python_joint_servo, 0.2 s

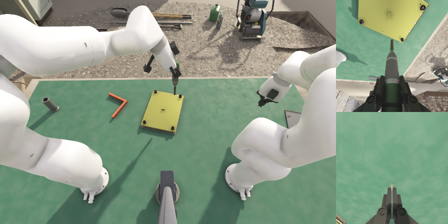R joints -38 -4 10 140 6 48 4, 404 -498 118, -4 9 -99, -58 -81 -5, 2. L joints 9 -3 28 116 26 49 123, 452 -43 299, 8 -46 -89, 98 18 0, 29. Camera -90 -1 795, 55 -1 -84, -2 -100 0
right.servo_j([-0.666, -0.065, 0.182, 2.443, 0.102, 0.843, 0.063])
right.gripper.move(0.002)
left.servo_j([0.158, -0.055, 0.490, 2.027, 0.462, 0.849, 2.152])
left.gripper.move(0.029)

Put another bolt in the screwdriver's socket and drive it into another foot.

right.servo_j([-0.631, -0.072, 0.188, 2.444, 0.118, 0.862, -0.188])
right.gripper.move(0.000)
left.servo_j([0.158, -0.057, 0.489, 2.026, 0.463, 0.851, 2.152])
left.gripper.move(0.000)
